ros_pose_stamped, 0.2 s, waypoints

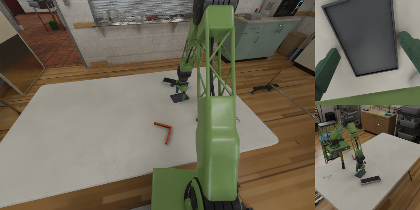R 788 26 25, 0 -1 -100, 93 36 0, 104. Base. Head 2 48. Camera 19 197 747, 67 2 -74, 3 -100 0
pose: {position: {x: 0.7877, y: 0.0261, z: 0.0249}, orientation: {x: 0.564, y: 0.826, z: -0.003, w: 0.004}}
gripper: {position: 0.1037}
base: {forward: 0.0000, left: 0.0000, turn_left: 0.000}
head: {pan: 0.034, tilt: 0.836}

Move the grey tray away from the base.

pose: {position: {x: 0.7867, y: 0.0260, z: 0.0169}, orientation: {x: 0.564, y: 0.826, z: -0.003, w: 0.004}}
base: {forward: 0.0000, left: 0.0001, turn_left: 0.000}
